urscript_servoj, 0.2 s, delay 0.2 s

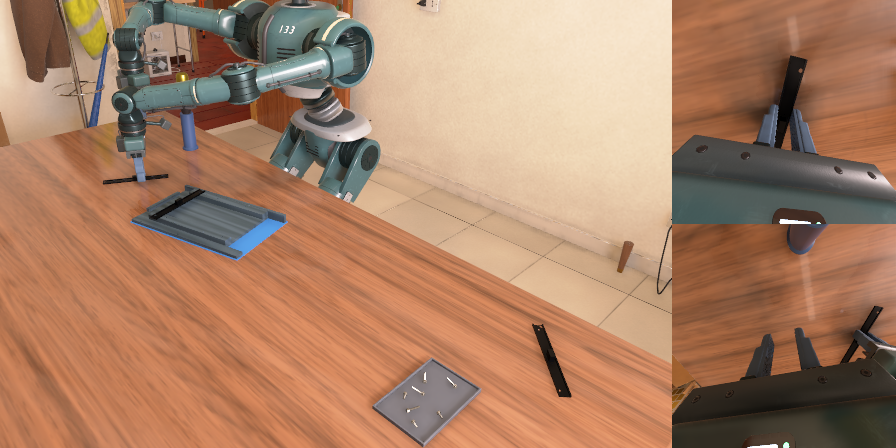R joints 106 51 -107 106 -82 82 54, 448 -231 122, 0 0 -100, 1 100 0, 30. L joints 83 -9 -98 43 -90 80 -154, 545 -60 12, 0 0 -100, 44 90 0, 19. Torso joints 300. Base. Camera 1098 1283 647, -60 -62 -50, -73 69 2
servoj([1.8414, 0.8917, -1.8695, 1.8570, -1.4342, 1.4364, 0.9368]) # right
rq_move(185) # right
servoj([1.4417, -0.1534, -1.7168, 0.7574, -1.5664, 1.3942, -2.6845]) # left
rq_move(212) # left
set_torso([0.300])
set_base([0.000, 0.000, 0.0000])

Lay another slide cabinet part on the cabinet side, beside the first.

servoj([1.8421, 0.8927, -1.8694, 1.8591, -1.4354, 1.4359, 0.9380]) # right
servoj([1.4546, -0.1481, -1.7134, 0.7688, -1.5629, 1.4049, -2.6797]) # left
rq_move(255) # left
set_base([0.000, 0.000, 0.0001])
